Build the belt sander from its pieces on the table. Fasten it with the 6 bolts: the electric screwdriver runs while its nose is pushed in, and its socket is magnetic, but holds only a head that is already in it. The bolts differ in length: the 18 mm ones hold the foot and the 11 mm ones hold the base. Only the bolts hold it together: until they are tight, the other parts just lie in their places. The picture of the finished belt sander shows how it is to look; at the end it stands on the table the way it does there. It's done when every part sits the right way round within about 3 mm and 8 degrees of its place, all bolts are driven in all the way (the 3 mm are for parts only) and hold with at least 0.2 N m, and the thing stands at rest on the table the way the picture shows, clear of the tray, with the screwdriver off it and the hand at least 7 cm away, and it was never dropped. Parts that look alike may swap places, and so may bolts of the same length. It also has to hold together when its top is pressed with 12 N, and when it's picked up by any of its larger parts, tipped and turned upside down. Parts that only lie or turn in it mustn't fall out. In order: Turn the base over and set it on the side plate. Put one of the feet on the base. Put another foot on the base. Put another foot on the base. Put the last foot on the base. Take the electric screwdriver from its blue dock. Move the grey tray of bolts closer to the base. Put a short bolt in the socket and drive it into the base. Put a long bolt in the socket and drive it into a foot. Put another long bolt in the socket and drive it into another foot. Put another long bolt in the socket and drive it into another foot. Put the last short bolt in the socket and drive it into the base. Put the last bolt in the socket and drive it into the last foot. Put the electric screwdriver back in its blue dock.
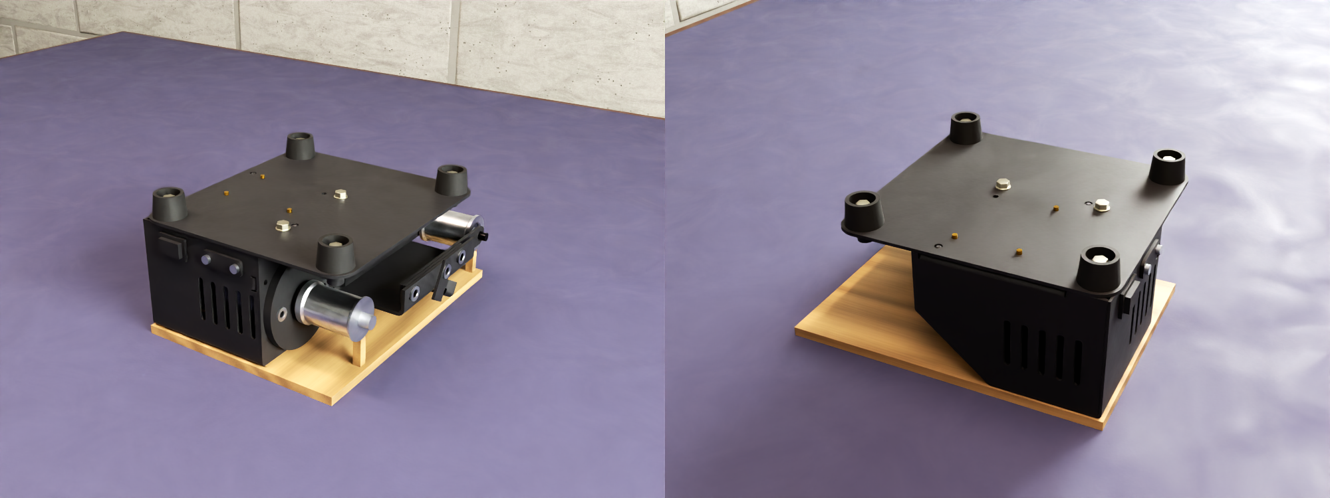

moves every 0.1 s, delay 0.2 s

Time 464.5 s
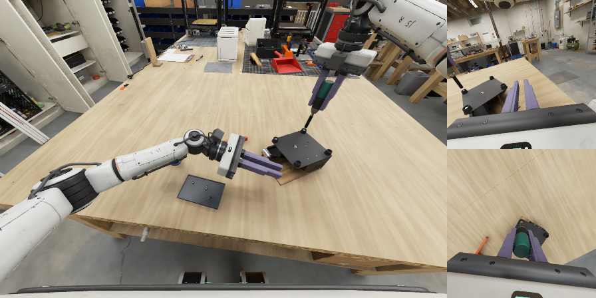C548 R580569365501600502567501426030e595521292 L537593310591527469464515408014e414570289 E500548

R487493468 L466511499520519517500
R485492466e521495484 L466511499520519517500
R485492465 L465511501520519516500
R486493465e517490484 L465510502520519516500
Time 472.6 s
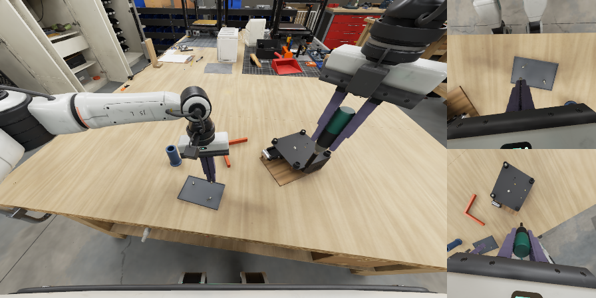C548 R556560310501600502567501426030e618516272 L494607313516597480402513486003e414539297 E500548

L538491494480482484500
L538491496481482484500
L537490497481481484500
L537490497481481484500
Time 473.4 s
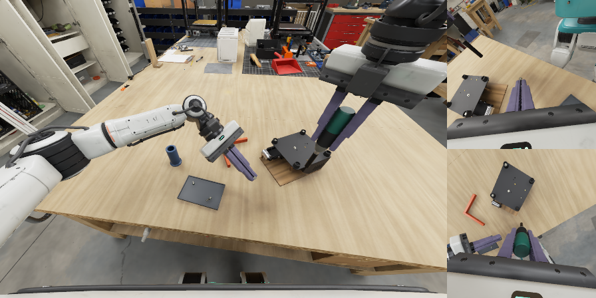C548 R556560310501600502567501426030e618515272 L525598310571557458436526428003e417560294 E500548

L542486500478479482500
L538488500480480483500
L532492500484484486500
L525495500489490491500
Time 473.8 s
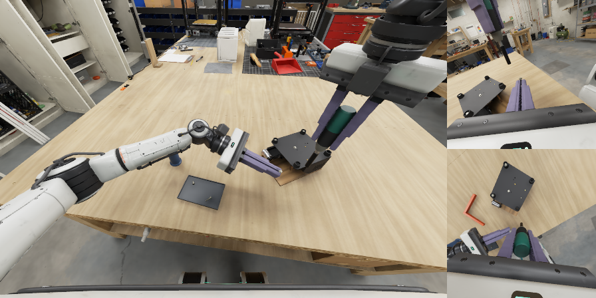C548 R556559310501600502567501426030e618515272 L543593310593522471468511406003e419576287 E500548

L519498499494495495500
L516500497
L511500497500499500500
hold
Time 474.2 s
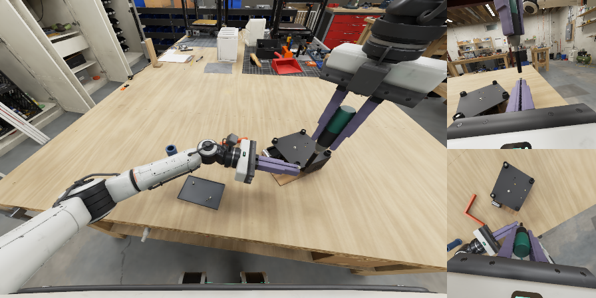C548 R556560310501600502567501426030e618515272 L554591310598507481481500402003e425583283 E500548

L500500499
hold
hold
hold
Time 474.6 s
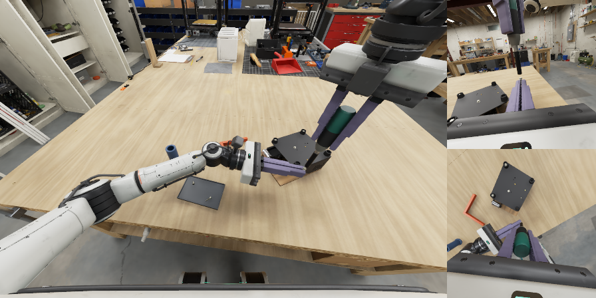C548 R556560310501600502567501426030e618515272 L556591309598508482482500402003e425583284 E500548

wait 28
R499502500
R498504500
R498506500
R498507500
R499507500
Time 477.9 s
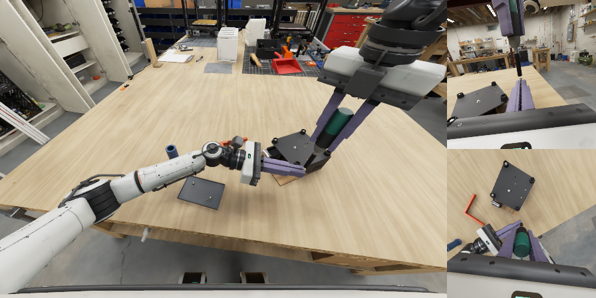C548 R555561310501600502567501426030e618516273 L556591309598508482482500402003e425583284 E500548

R499506500
R500507500
R500508501
R500508500
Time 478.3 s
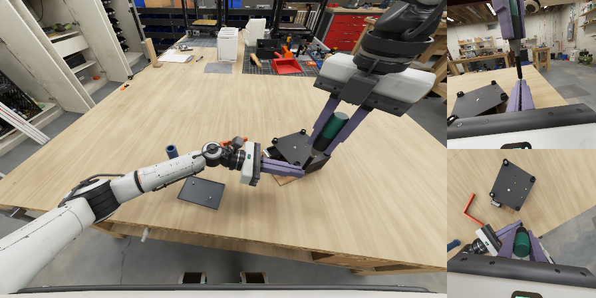C548 R555564310501600502567501426030e618517273 L556592309598509482482500402003e425582284 E500548

R499506500
R499505500
hold
R499501500
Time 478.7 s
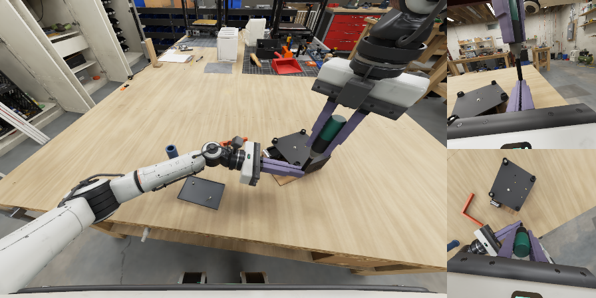C548 R555565310501600502568500426030e618517273 L555592310598508482482500402003e425583284 E500548

R499498500
R499497500
R500498500 L500498499500500499500
R500499500
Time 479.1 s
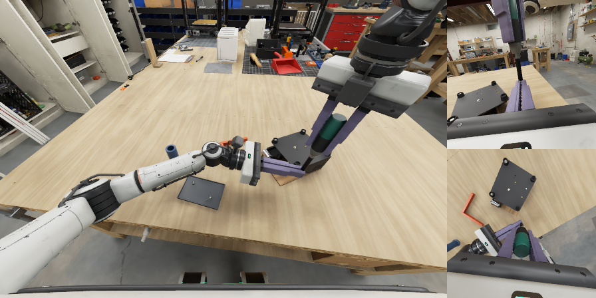C548 R555564310501600502567501426030e618517273 L556591309598508482482500402003e425583284 E500548

L500500500
hold
hold
hold
